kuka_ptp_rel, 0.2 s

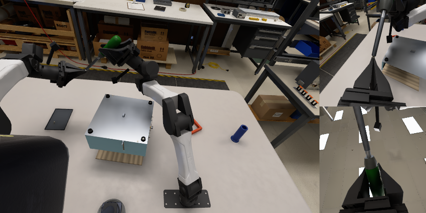R joints 28 37 71 -78 46 48, 475 79 1190, -1 79 62, -100 2 -3, 29. L joints -6 10 85 47 29 113, 478 175 1077, 38 -84 -38, -91 -29 -28, 1. Camera -126 -86 1497, 70 -11 -71, -4 -99 12

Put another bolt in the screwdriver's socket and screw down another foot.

R: PTP_REL {A1 -0.07, A2 0.00, A3 0.00, A4 0.00, A5 -0.18, A6 0.14}
R: GRIP(19.1)
L: PTP_REL {A1 0.10, A2 -0.18, A3 0.32, A4 -0.31, A5 0.17, A6 0.17}
L: GRIP(0.0)
